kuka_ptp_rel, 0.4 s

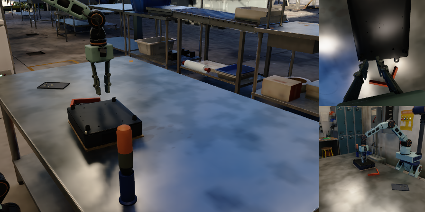R joints 9 42 -12 78 9 60 67, 594 -165 121, 0 -1 -100, -100 -1 0, 28. Torso joints 281. Base. Camera 83 -1257 532, 55 74 -38, 80 -59 -1

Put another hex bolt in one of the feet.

PTP_REL {A1 -8.88, A2 -3.53, A3 0.16, A4 7.21, A5 -0.46, A6 -3.70, A7 8.29}
GRIP(28.2)
